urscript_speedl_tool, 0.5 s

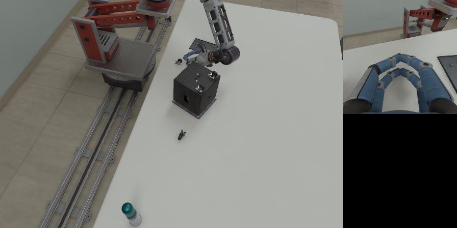R 85 952 956, -73 54 42, 50 -1 86, 0, tips 18 -4 146, 18 6 146, -18 6 146, -18 -4 146. Base. Camera 1001, 0 84 54, 100 0 0

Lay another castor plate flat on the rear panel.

speedl(in_tool([0.025, 0.000, 0.009, 0.13, -1.04, -0.25]), a=5)
rq_move(178)
set_thumb([0.000, -0.080, 0.023])
set_index([0.000, 0.095, 0.035])
set_middle([0.000, 0.092, 0.033])
set_ring([0.000, -0.097, 0.033])
set_base([0.000, 0.000, 0.000])
